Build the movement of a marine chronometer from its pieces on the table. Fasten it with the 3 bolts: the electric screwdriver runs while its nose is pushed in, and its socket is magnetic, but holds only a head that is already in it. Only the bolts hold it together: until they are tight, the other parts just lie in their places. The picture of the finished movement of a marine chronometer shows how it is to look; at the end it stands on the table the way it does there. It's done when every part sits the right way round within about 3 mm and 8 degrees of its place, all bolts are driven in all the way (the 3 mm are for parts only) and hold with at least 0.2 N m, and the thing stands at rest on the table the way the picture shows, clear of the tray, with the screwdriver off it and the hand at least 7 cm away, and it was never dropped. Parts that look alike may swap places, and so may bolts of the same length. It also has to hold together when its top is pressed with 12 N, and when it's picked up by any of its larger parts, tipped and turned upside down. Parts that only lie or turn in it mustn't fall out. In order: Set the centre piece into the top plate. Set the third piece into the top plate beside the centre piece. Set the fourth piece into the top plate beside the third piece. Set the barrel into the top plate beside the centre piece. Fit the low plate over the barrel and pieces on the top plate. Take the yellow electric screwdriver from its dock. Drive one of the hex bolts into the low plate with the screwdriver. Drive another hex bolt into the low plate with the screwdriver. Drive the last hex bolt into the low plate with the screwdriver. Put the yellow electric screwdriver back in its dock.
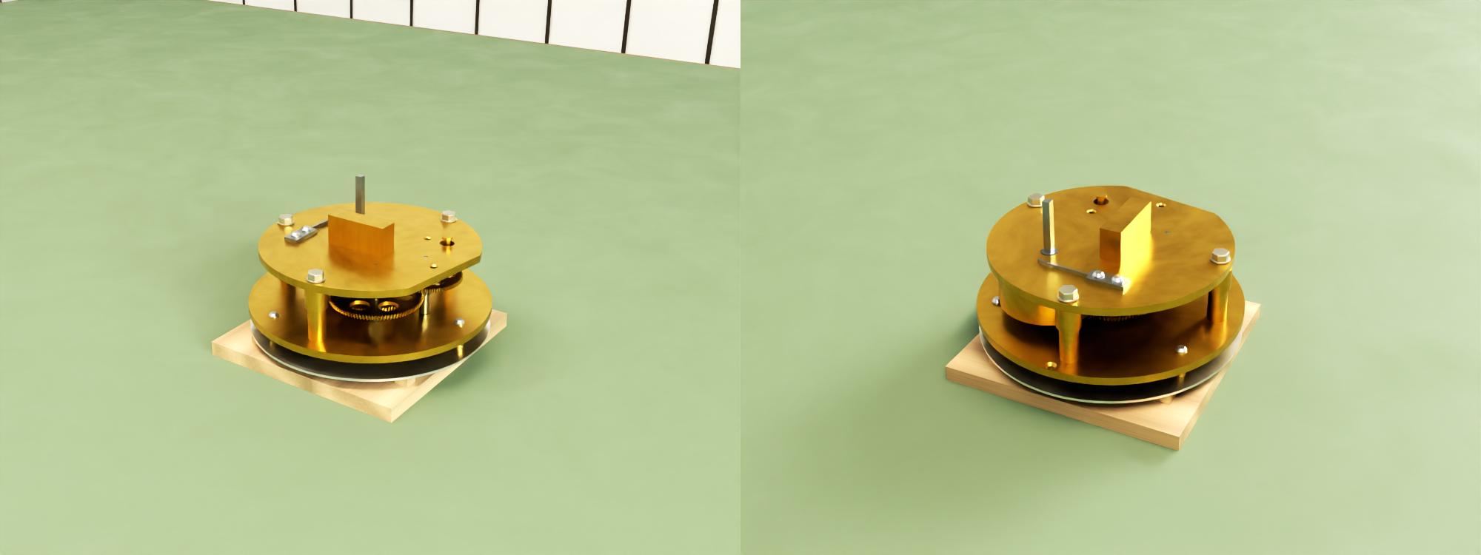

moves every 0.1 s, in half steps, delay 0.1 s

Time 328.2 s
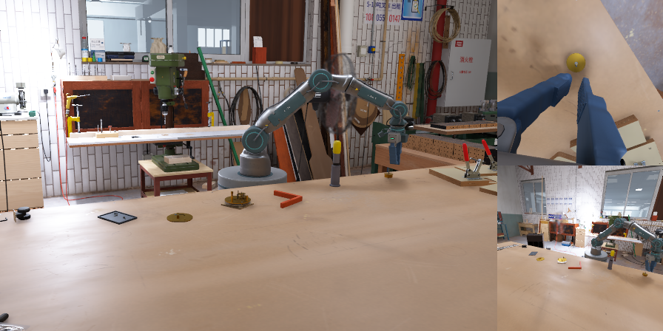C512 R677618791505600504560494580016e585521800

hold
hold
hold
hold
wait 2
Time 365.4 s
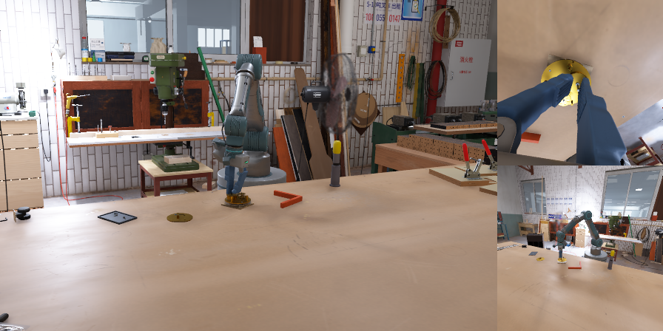C512 R488624679493600504419492559014e504506755

R503480503
R501472502
R501466502
R501462502
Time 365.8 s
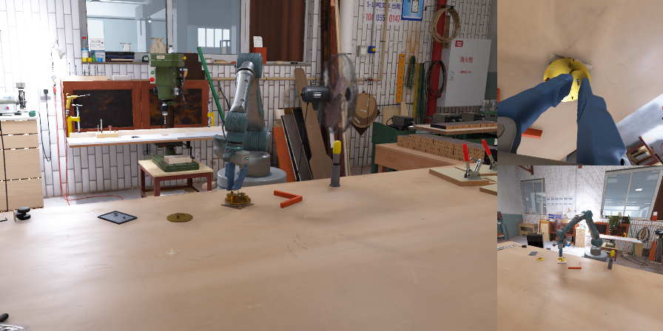C512 R488619679493600503419492559014e504505756

R503464500
R501472502
R501482502
hold
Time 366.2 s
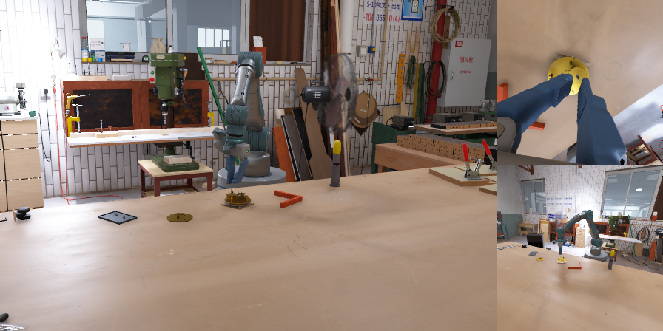C512 R488613679493600503419492559014e505503759

hold
hold
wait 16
B500492500
B500479500
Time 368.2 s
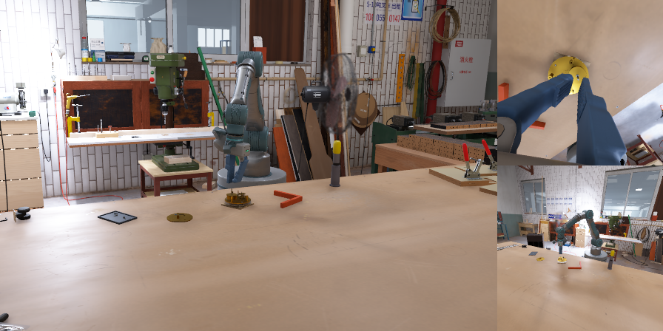C512 R488613679493600504419492559014e505503759

B500466500
B500463500
B500471500
hold
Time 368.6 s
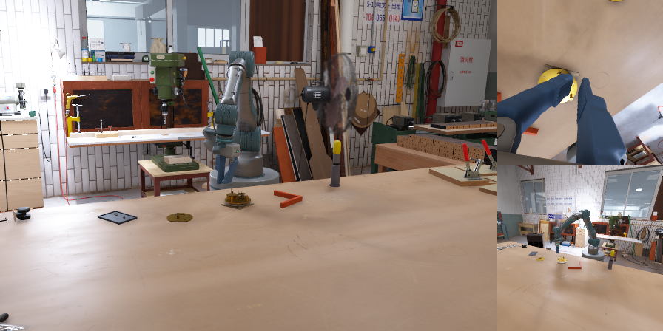C512 R477613674493600504419492559014e494503755

hold
hold
hold
hold
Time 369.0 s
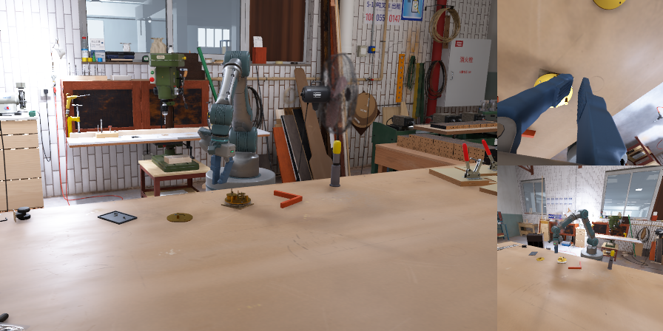C512 R475613673493600504419492559014e491503753

hold
hold
hold
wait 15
R495496497500504500500
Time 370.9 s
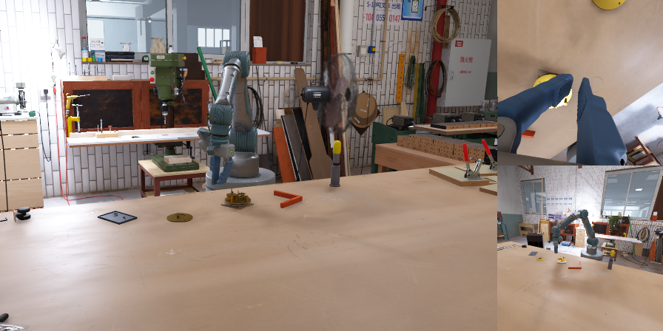C512 R474613673493600504419492559014e491503753

R486496489500510500503
R471500475503520500500
R459502459503530500509
R443508444503540500500
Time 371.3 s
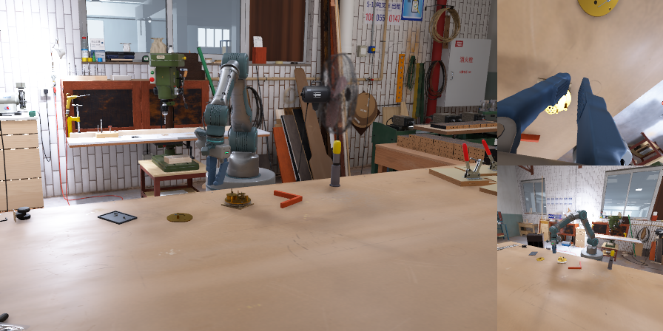C512 R470613669494600506426491567024e489505750

R433510434504548501507
R428518430505550504500
R428524430504550505504
R434526435503548504500
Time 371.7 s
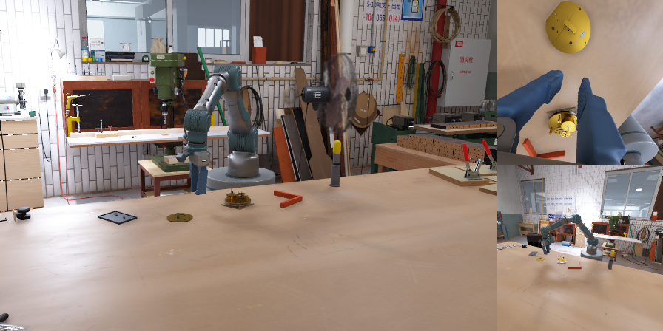C512 R455617654495599511454488588034e481518736

R442530441503542503500
R454532455503532503500
R468532470502522502500
R481522486500512502500
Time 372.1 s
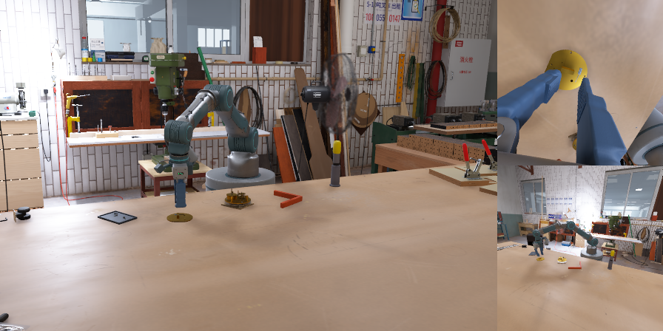C512 R444624643498599516480484597033e473536722

R492514495498506502504
R500506500
hold
R502498500500500500497
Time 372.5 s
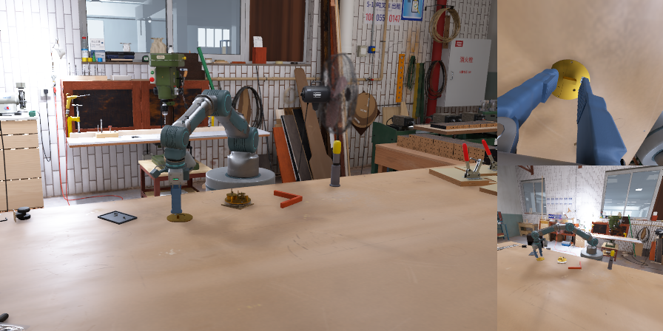C512 R442627641498599515485484598037e471541719

R500496502
hold
hold
hold
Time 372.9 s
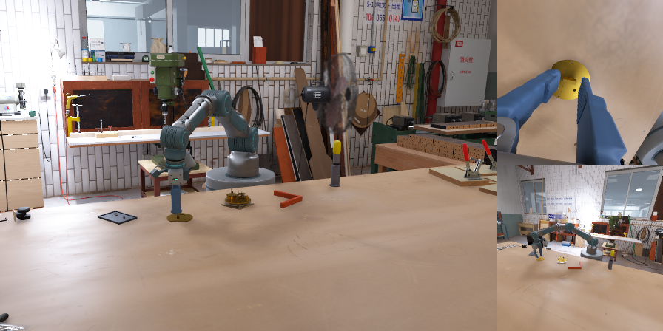C512 R442627641498599516485484598034e471542719

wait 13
R502500502
R502506504
R502514504500498502500
R502520504
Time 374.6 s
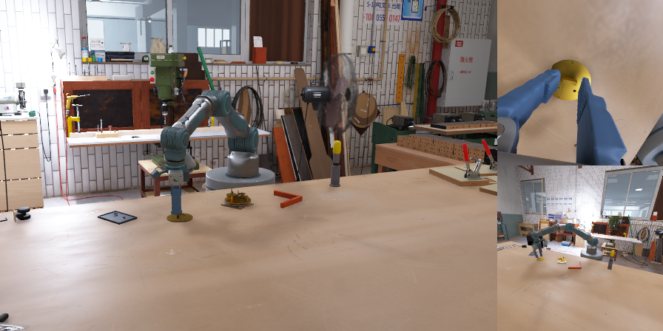C512 R442628641498599516485484598034e471542719

R502520504
R500516502
R500508500
R500504500
